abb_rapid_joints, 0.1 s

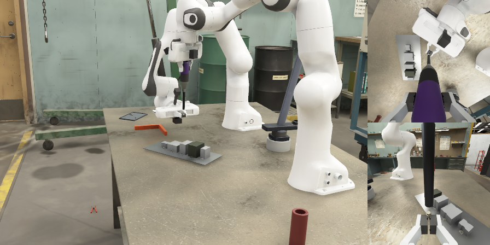R joints -12 27 9 145 76 88 9, 387 -168 884, -17 98 0, 98 17 0, 3. L joints 48 10 11 105 -2 64 11, 382 -155 1094, 1 -1 -100, -75 -66 0, 37. Camera 793 1525 1346, -23 -93 -27, -97 23 1
T_ROB_R: MoveAbsJ [-11.9,26.9,9.1,145.5,75.8,87.9,8.6], vmax, fine, tool0;
T_ROB_R: g_MoveTo 2.7;
T_ROB_L: MoveAbsJ [47.7,10.3,11.0,105.4,-2.2,64.1,10.9], vmax, fine, tool0;
T_ROB_L: g_MoveTo 36.9;

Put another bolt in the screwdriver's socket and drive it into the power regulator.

T_ROB_R: g_MoveTo 6.0;
T_ROB_L: MoveAbsJ [47.7,10.5,11.0,106.1,-2.3,63.3,11.0], vmax, fine, tool0;
T_ROB_L: g_MoveTo 0.0;
